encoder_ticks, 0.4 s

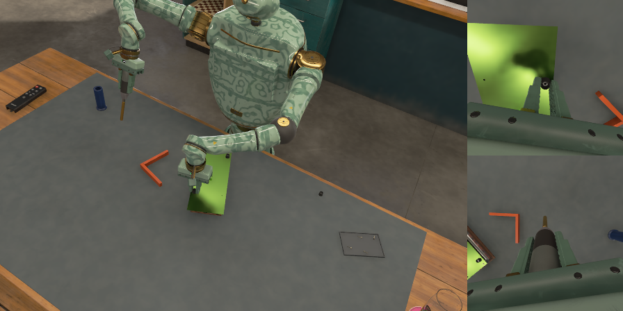R joints 143 66 -124 121 120 -90 79, 471 -315 1047, 30 0 -95, -1 -100 0, 33. L joints 88 14 -91 65 111 -98 97, 583 83 847, 1 0 -100, 26 -97 0, 15. Torso joints 285. Base. Camera 1312 568 1930, -63 -30 -71, -51 85 9
3671,2798,634,3428,3411,1020,2944,33,3046,2207,1017,2789,3309,927,3150,15,285,0,0,2048

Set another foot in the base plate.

3672,2799,634,3428,3412,1019,2944,23,3045,2207,1017,2789,3309,927,3151,29,285,0,0,2048
